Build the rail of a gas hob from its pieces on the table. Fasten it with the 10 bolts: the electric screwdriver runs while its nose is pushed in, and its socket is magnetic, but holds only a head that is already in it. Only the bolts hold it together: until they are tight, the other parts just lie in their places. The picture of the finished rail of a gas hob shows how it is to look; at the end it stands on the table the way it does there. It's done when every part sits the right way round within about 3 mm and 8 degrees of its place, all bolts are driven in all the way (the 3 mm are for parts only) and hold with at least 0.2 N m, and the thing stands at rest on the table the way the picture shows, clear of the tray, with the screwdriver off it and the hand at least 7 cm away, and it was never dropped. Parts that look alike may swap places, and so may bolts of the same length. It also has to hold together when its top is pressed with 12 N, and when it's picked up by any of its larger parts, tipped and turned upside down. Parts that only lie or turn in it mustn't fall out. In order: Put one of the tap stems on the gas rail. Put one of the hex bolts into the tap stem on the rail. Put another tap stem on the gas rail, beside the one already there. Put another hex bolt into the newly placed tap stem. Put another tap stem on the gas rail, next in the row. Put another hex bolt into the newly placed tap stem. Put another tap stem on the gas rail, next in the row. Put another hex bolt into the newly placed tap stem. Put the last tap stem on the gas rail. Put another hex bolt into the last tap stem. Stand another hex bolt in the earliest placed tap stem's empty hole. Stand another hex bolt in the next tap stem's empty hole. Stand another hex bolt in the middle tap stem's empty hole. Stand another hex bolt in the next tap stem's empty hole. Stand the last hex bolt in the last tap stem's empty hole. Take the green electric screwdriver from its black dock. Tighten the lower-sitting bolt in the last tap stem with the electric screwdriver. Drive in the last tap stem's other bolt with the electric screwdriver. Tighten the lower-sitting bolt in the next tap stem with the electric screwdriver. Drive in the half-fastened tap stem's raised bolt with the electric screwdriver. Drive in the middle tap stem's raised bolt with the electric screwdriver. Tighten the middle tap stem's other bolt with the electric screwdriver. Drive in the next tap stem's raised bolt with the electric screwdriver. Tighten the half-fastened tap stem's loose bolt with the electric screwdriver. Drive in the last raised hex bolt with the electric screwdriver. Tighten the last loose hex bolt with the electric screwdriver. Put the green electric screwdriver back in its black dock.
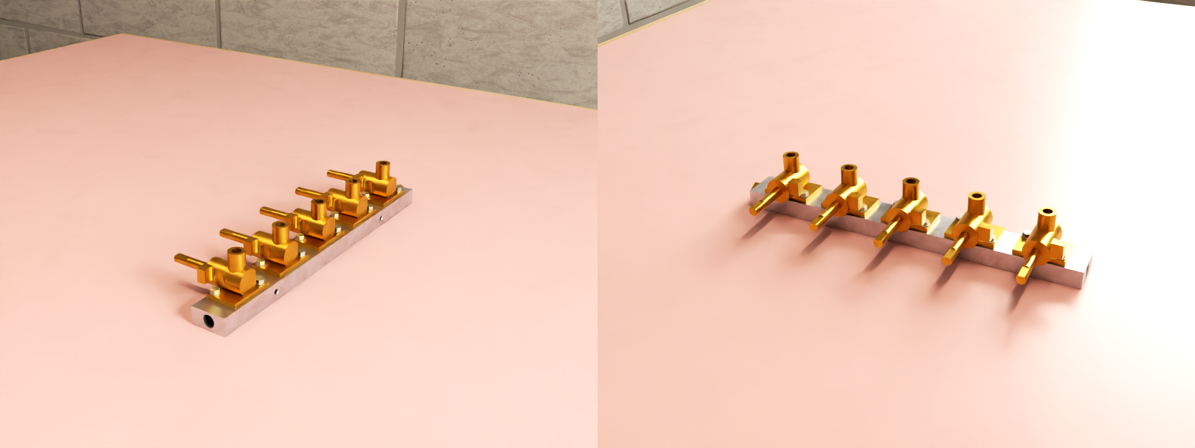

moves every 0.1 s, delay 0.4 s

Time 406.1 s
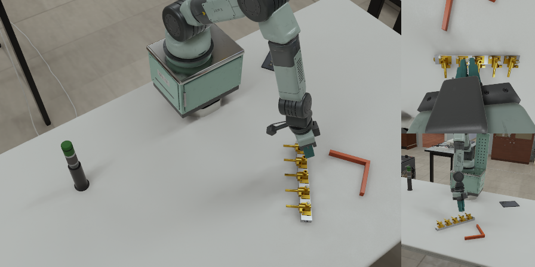C551 R586793461534594495507493401009e539664484

hold
R500500500500500500500
hold
hold
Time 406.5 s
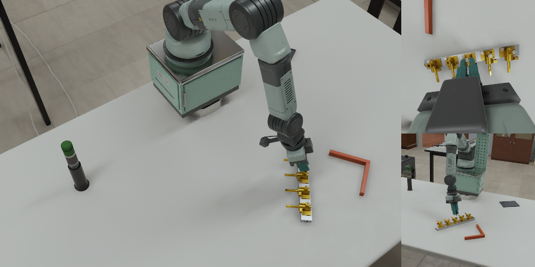C551 R583798453538592497493500400009e535669476

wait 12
R500502500
R500504500
R499505500
R499505500
hold
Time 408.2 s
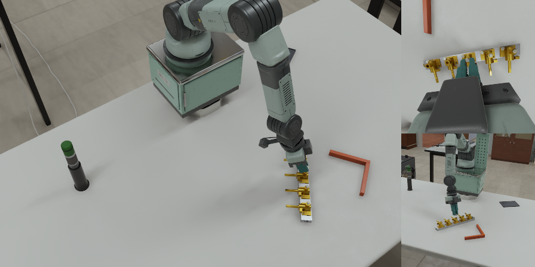C551 R582799453539592497493500400009e534670476

R500502500
R500502500
R500503500
R501502500
